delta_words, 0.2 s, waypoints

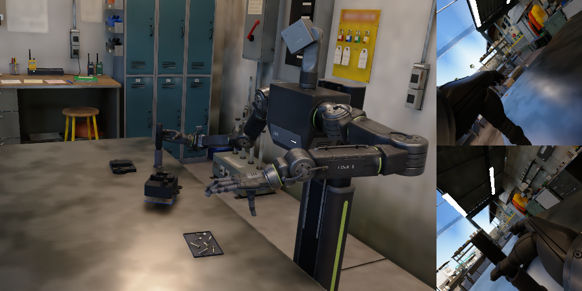R -218 550 2004, -55 -13 -83, -81 -16 56, 81, tips 12 -9 104, 18 87 105, 4 88 105, -11 88 102, -23 87 86. L 57 441 981, -42 91 -3, 90 42 6, 81, tips 12 28 93, 18 -106 93, 3 -106 95, -10 -106 92, -25 -102 73. Base. Camera 699, 2 28 96, 100 -6 0

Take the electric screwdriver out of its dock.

R left 10 down 1 near 12 tipaway 0t500500500m500500500r500500500l500500500 L right 0 tipaway 0t500500500i500500501m500499499r500500500l500499500 B500500500
